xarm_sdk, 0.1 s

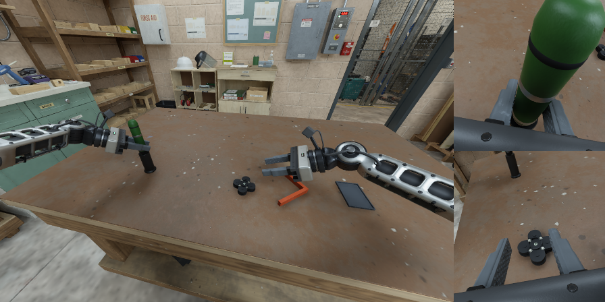R 505 -96 124, 24 87 -43, 96 -27 0, 50. L 601 360 120, 46 -73 -50, -84 -54 1, 32. Base. Camera 127 6 442, 82 6 -57, 8 -100 0
right.set_servo_cartesian([504.9, -96.4, 124.1, 179.7, -64.8, 74.7])
right.set_gripper_position(383)
left.set_servo_cartesian([601.2, 359.9, 119.6, 179.2, -60.0, -56.8])
left.set_gripper_position(244)
base.move(0.0, 0.0, 0.0)

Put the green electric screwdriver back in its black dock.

right.set_servo_cartesian([505.3, -96.2, 123.5, 179.8, -64.8, 74.6])
left.set_servo_cartesian([602.8, 361.6, 117.0, 179.8, -59.7, -57.2])
left.set_gripper_position(166)
base.move(0.1, 0.0, 0.0)
